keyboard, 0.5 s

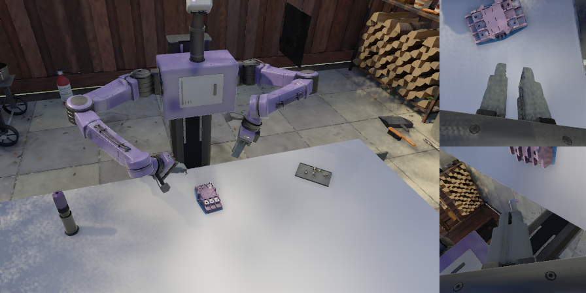R -110 815 886, 58 57 58, -60 78 -17, 2. L 93 747 909, -32 95 -2, 14 7 99, 18. Base. Camera 958, 3 62 78, 100 -4 0

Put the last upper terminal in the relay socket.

R> d71 r29 w4 i2 q13 l20 x2 L> a41 r2 s22 k8 e21 j3
